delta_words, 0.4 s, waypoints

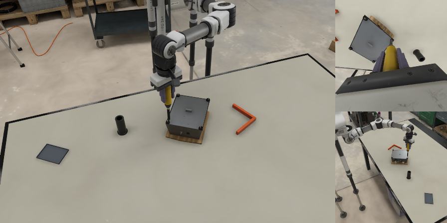R -26 709 769, 1 100 0, -80 1 -60, 30. Base. Camera 954, -3 72 70, 100 4 0

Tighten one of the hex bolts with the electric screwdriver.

R right 5 up 1 near 6 tipaway 0 close 10 B500500500
